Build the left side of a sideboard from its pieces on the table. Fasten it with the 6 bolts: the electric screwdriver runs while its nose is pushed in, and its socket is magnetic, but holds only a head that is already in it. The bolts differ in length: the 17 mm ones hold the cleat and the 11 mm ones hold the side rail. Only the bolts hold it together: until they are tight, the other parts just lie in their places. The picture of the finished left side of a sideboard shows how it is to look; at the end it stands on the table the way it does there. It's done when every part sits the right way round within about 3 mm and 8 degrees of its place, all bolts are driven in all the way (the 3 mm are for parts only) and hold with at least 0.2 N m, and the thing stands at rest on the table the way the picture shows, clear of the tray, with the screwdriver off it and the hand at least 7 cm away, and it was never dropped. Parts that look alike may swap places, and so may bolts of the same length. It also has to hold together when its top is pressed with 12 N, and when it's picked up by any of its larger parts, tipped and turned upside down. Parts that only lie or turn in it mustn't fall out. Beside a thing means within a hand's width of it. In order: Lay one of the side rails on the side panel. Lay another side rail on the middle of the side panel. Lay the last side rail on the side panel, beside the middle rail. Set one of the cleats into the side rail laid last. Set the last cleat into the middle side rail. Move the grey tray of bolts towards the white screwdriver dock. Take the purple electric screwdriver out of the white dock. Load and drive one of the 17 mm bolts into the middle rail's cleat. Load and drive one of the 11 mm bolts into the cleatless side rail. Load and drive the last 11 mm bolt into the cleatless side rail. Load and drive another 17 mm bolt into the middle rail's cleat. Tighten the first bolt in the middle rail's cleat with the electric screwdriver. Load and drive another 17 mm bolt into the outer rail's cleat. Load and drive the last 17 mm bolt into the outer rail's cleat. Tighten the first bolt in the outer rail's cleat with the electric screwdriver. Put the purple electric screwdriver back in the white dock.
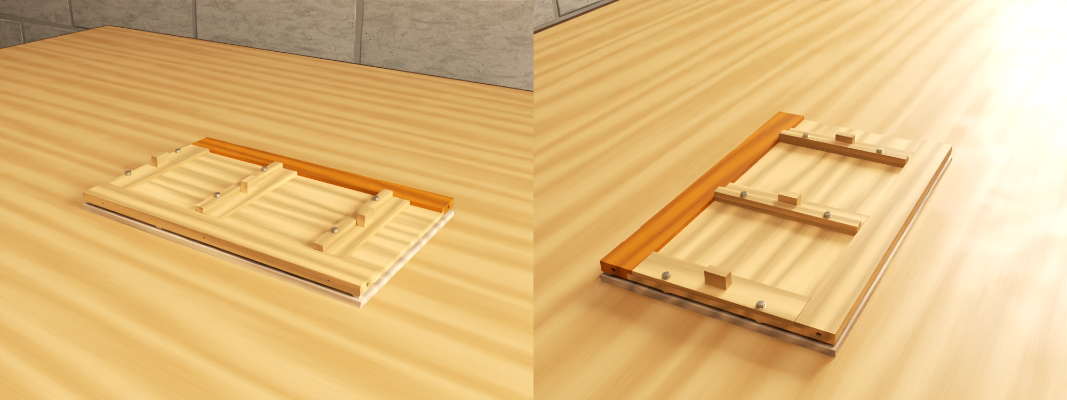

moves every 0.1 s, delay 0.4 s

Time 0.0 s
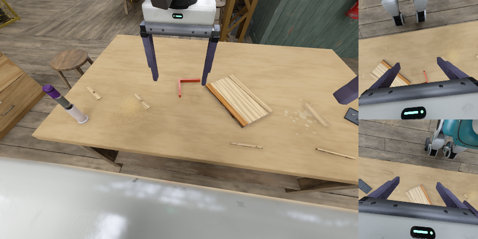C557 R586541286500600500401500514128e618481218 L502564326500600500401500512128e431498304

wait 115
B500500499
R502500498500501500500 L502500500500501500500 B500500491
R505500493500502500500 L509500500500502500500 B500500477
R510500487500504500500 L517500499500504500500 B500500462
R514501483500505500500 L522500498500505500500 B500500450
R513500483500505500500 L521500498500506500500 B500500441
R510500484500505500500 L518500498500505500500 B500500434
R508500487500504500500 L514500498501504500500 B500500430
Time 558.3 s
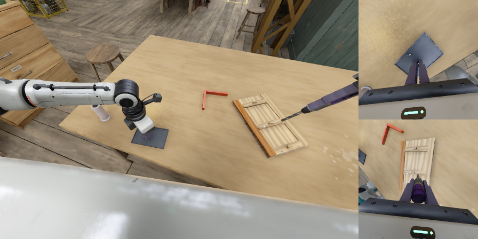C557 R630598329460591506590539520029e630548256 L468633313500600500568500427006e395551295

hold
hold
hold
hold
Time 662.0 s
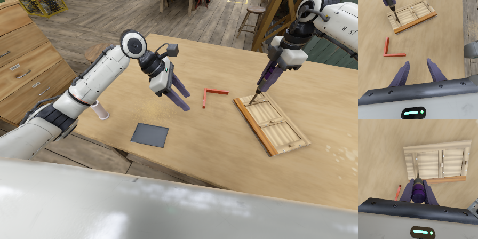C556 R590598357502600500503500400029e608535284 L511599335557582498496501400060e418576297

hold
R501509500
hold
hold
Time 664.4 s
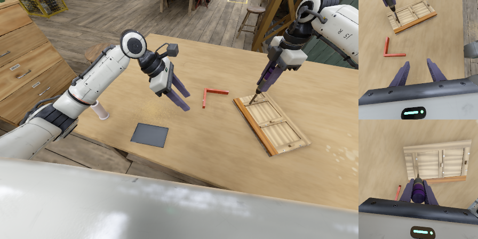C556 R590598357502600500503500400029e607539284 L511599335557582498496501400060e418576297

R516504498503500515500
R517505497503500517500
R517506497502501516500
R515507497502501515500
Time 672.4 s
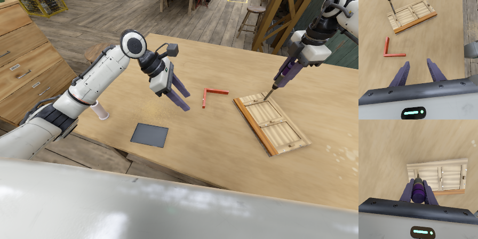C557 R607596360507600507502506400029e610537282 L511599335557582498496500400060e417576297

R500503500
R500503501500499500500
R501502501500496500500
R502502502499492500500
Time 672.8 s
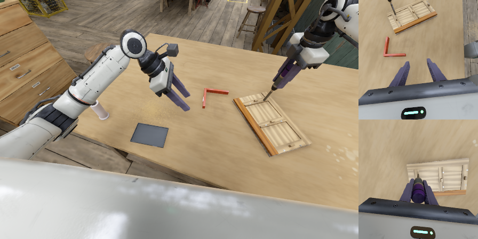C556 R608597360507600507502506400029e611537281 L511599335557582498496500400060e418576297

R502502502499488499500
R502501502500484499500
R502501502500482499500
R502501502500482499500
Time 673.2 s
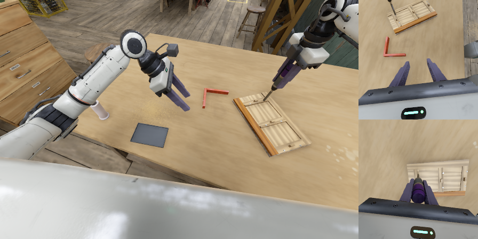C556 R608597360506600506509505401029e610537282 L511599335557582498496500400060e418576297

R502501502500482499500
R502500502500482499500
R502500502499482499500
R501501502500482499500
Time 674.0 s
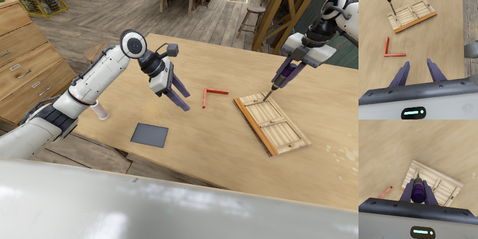C557 R609597360504600505559501419029e609536283 L511599335557582498496500400060e418576297

R500501501501482499500
R501501502500482499500
R502501502500482500500
R502501502499482500500
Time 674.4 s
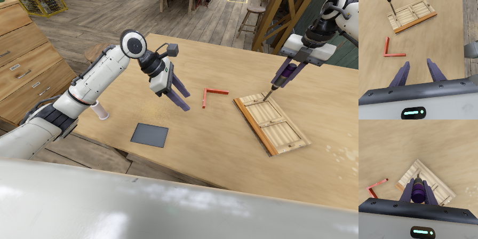C556 R609597360504600505580500439029e609536283 L511599335557582498496500400060e418576297

R502501503499482500500
R502501503499482500500
R502501502499482501500
R501501502500485501500
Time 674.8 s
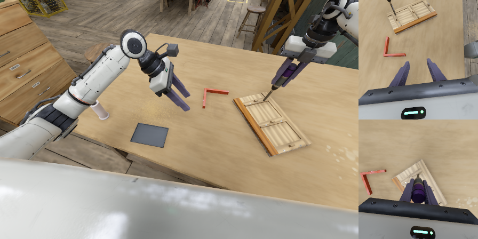C556 R609597361502600504593499464029e607536284 L511599335557582498496500400060e418576297

R501501501500492500500
R500501501
hold
hold
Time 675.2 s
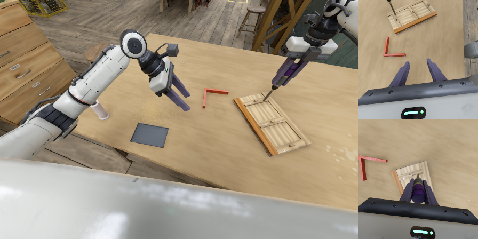C556 R610597361500600502599501490029e604535286 L511599335557582498496500400060e418576297

hold
R500503501
R500505501
R500506501
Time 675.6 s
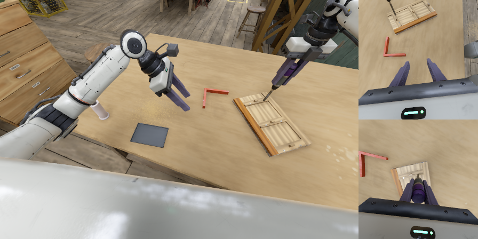C556 R610597361500600501600500492029e604535286 L511599335557582498496500400060e418576297

R501506501
R501506501
R501506501
R500507501
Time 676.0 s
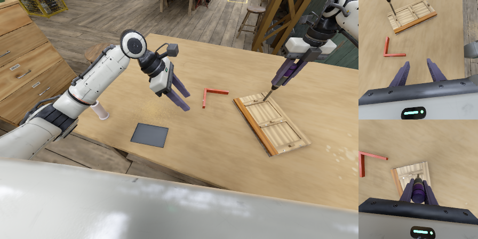C556 R610597362500600501600500492029e604535287 L511599335557582498496500400060e418576297

R500507501
R501507501
R501508501
hold
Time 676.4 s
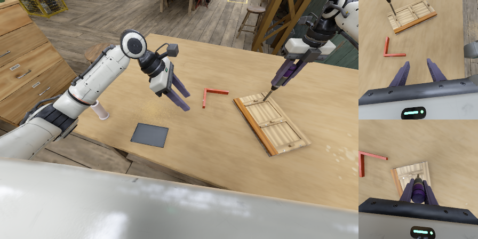C556 R610598362500600501600500492029e604536287 L511599335557582498496501400060e418576297

hold
hold
R501509501
hold
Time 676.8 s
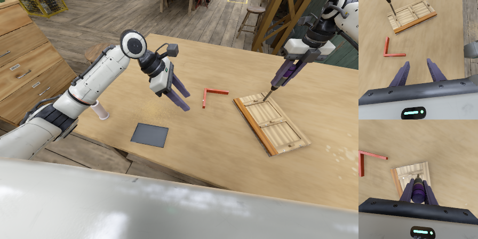C556 R610598362500600502600500493029e604536287 L511599335557582498496501400060e418576297

hold
hold
hold
hold
hold
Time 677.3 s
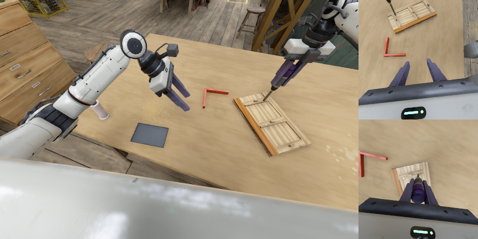C556 R610598362500600502600500492029e604536287 L511599335557582498496501400060e418576297

hold
R501507501
R501505501
R501503500501500501500
R503501499502500501500
R506502495506501504500
R509503490511501508500
R511504488514500510500
R511505488514501511500
R510505489513501510500
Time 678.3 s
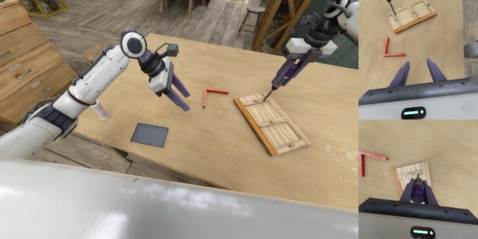C556 R611597361498600504600502492029e610536282 L511599335557582498496500400060e418576297

R509505490513501509500
R506502494509500506500
R503499499504500502500
R500497501
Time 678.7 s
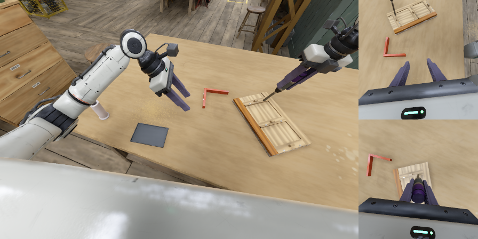C556 R615598355482596524598520494029e627542263 L511599335557582498496500400060e418576297

R499494501
R500492501
R500492501
R500494500
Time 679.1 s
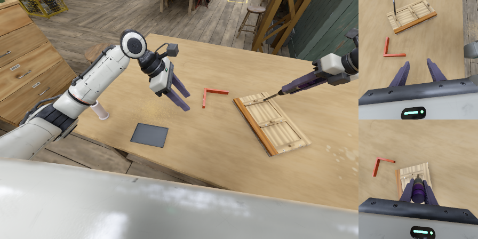C557 R617599353475591533596528496029e631544256 L511599335557582498496500400060e417576297

R500494500
hold
R499498500
hold
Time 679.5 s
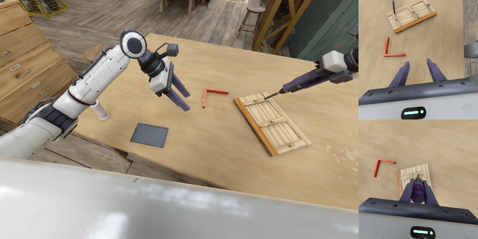C557 R617597353476591534596527496029e631543256 L511599335557582498496500400060e417576297

hold
hold
hold
hold
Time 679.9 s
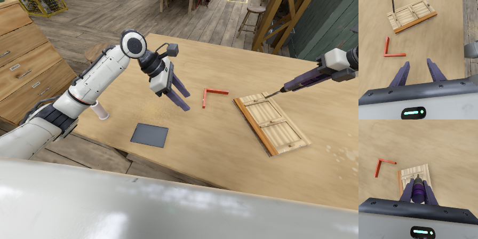C557 R617596353475591534596527496029e631543256 L511599335557582498496500400060e417576297

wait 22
R501495500
R501486500
R500476500497500498500
R499467501488500492500
R499465500482500487500
R502472496481500486500
R506480492484500487500
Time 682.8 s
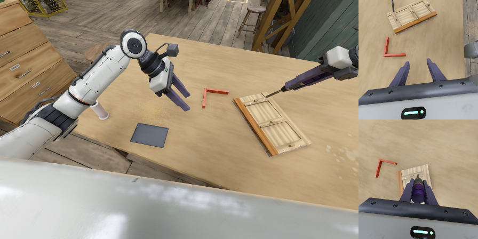C557 R617592353476591533596527496029e630541258 L511599335557582498496500400060e417576297

R505487492489500491500
R503492495493500494500
R502496497496500497500
hold
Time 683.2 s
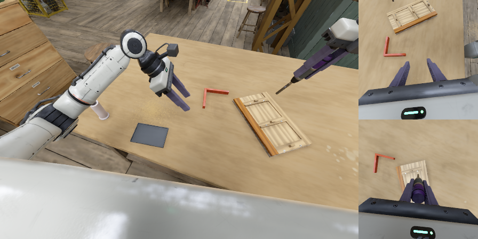C557 R618579352493599509599508491029e618529275 L511599335557582498496500400060e418576297

hold
hold
hold
R499500501 L499500500 B500500503
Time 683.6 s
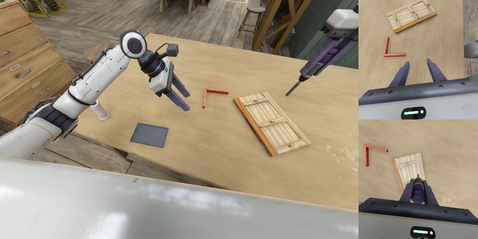C557 R619576350500600500600500491029e614527278 L511599335557582498496500400060e418576297

R496499504500499500500 L496500500500499500500 B500500510
R490499508500498500500 L491500501500498500500 B500500519
R484499513500497500500 L486500502500497500500 B500500529
R481499516500496499500 L484500501500496500500 B500500539
R479498516500496499500 L483500500500496500500 B500500547
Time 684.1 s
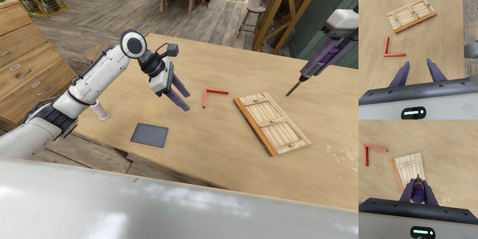C557 R619576350500600500600500491029e613527279 L511599335557582498496500400060e416576296

R480498515501496500500 L483500500500496500500 B500500554
R483498513501496500500 L485499500500496500500 B500500561
R484499512500497500500 L487499500500497500500 B500500567
R485499511500497499500 L488501500500498500500 B500500571
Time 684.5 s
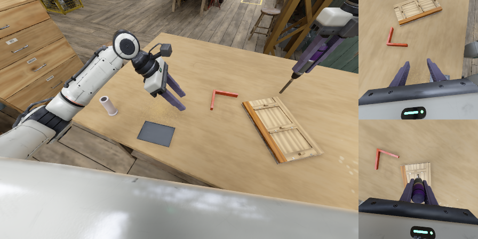C557 R612576356500600499600500496029e604526287 L505599335557582501502501400060e410576292

R487499509 L490500500500498500500 B500500574
R491498506501498500500 L493499499500498500500 B500500577
R493499505 L494500499 B500500578
R495499504 L496500500 B500500578
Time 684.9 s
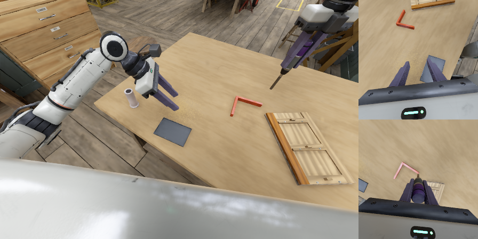C557 R604576362500600499600500502029e593524293 L498599335557582504507501400060e404576288

L498500500 B500500577
R501499499 L501500499 B500500574
R504499497 L504500499 B500500570
R508499495500501500500 L506500500500501500500 B500500565
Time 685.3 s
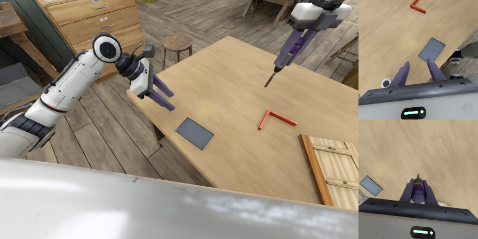C557 R600576364500600500600500504029e588523295 L495599335557582506509501400060e402576286

R510499493500502500500 L508500501500502500500 B500500559
R512499491500503500500 L510500500500502500500 B500500552
R514499490500503501500 L512500500500503500500 B500500544
R516499488501503501500 L513499500500503500500 B500500536
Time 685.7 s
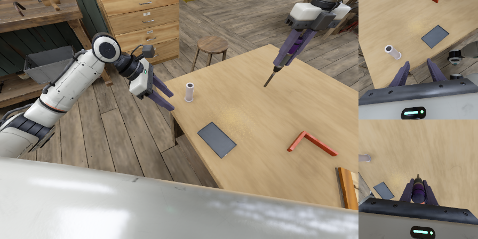C557 R601576364500600500600500504029e592524293 L496599335557582506509501400060e403576287

R517499487501503500500 L514500500500503500500 B500500527
R519499485500504500500 L516500499500504500500 B500500518
R520499484500504501500 L517500499500504501500
R519500484500504501500 L517500499500504501500
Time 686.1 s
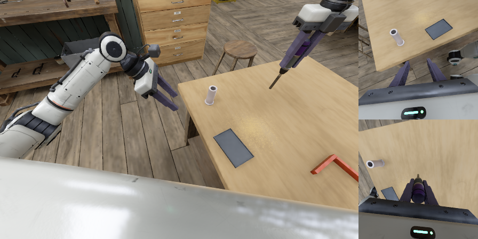C557 R607576360500600500600500500029e602525288 L501599335557582503505500400060e408576291

R516500486500503500500 L514500498500503500500
R509499491499502500500 L508499499500502499500
R503498496
L501500500
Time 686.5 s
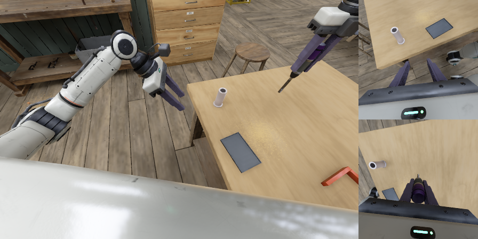C557 R615576353500600501600500494029e612527280 L508599335557582499499500400060e416576296

hold
hold
R500499500
hold
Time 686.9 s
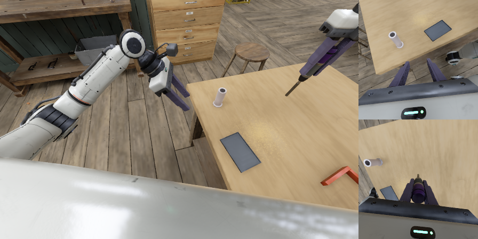C557 R619576350500600500600500491029e614527278 L511599335557582498496500400060e418576297

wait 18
R498499500
R491498500
R481497501
R469496503
R459494504
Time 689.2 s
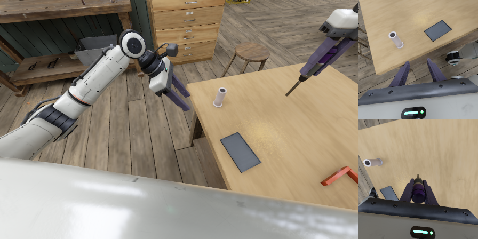C557 R619576350500600500600500491029e614527278 L511599335557582498497500400060e418576297

R453493504
R450491504
R449491504501500500500
R449491506
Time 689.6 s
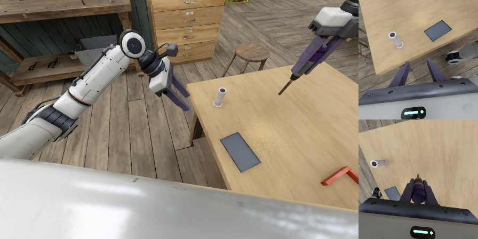C557 R606574351500600500600500491029e612527280 L511599335557582498497500400060e418576297

R451491509e476488514
R452491511
R451490510
R453491507501500500500
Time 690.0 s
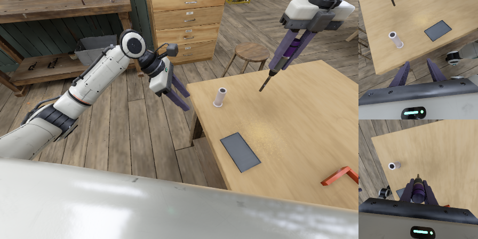C557 R583571353501600501600499491029e605526285 L511599335557582498497500400060e418576297

R459494505
R468499502
R482505501
R494509501
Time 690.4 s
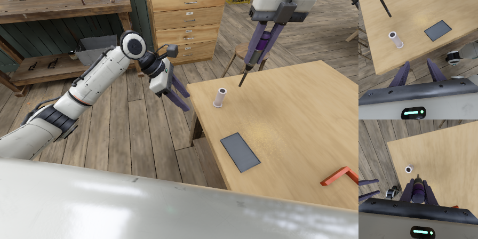C557 R562568357501600501600499491029e591522292 L511600335557582498497500400060e418576296

R499507500
hold
hold
hold
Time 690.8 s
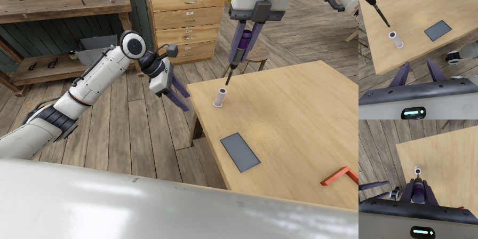C557 R553570358501600501600499491029e586522294 L511599335557582498497500400060e418576296

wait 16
R500505502
R500513505
R500520505
R500524504501500500500
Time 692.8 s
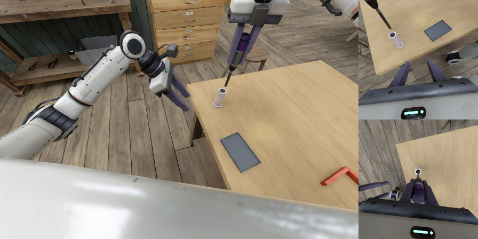C557 R553570358500600501600500491029e586523294 L511599335557582498497500400060e418576296

R501526502
R501527501
R500527501
R499526501
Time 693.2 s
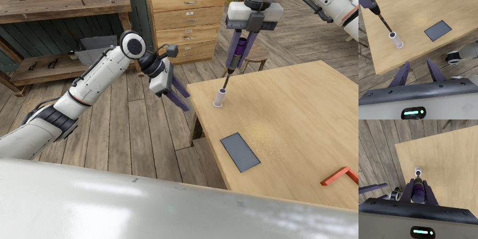C557 R552577360500600501600500491029e586527294 L511600335557582498497500400060e418576296

R500525500
R500522499
R500517499
R500511500
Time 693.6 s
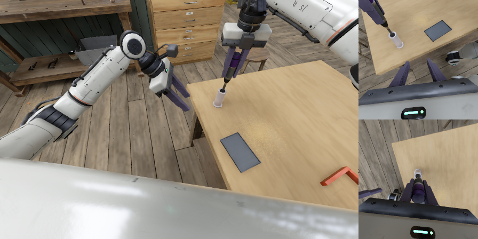C557 R553590360500600502600500491029e588533294 L511599335557582498497500400060e418576296

R500507500
R500505500
R499505500
R499505500
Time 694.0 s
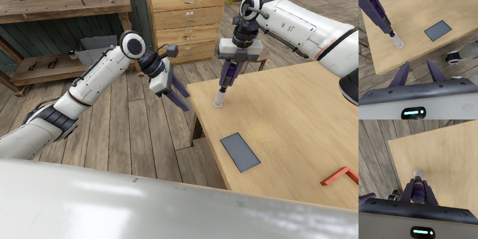C557 R553599360500600502600500491029e588537294 L511599335557582498497500400060e418576296

R500503500
R500501500
hold
hold
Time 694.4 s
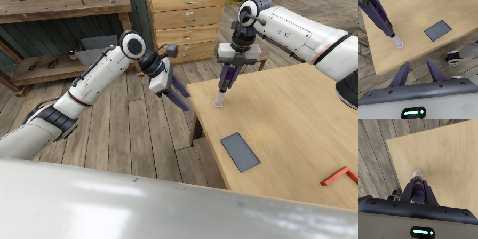C557 R552602360500600502600500491029e588539294 L511599335557582498497500400060e418577296

hold
hold
R500502500500500500529
hold
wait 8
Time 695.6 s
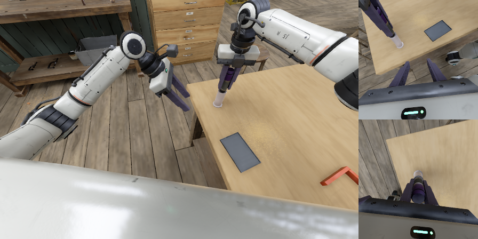C556 R553602360500600502600500491029e588539294 L511599335557582498497500400060e418577297

R500497500
R500491500
R500483500
R500475499
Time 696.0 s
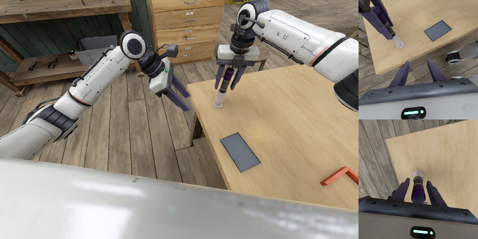C556 R552603360500600502600500491058e588539294 L511599335557582498497500400060e418577297

R500469498
R500468499
R500469500
R500470500
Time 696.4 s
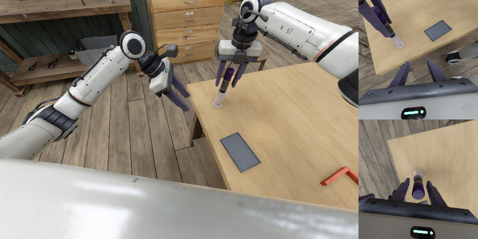C557 R552596360500600502600500491058e589535294 L511599335557582498497500400060e418576297

R499470500
R499472500
R500476499
R500482500
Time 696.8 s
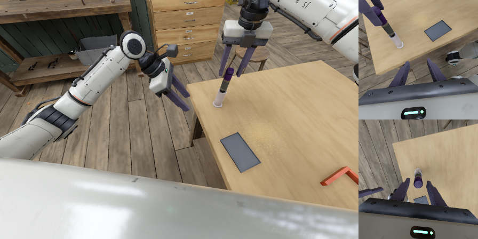C557 R553582360500600502600500491058e587528294 L511599335557582498497500400060e418577296

R500487501
R500493500
R500498500
hold
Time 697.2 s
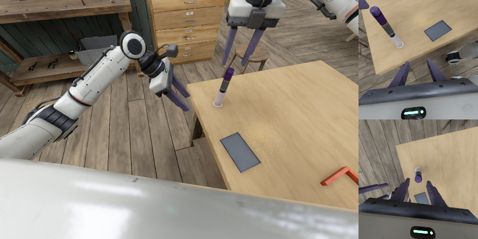C556 R552571360500600502600500491058e585523294 L511599335557582498497500400060e418577297

hold
hold
hold
hold
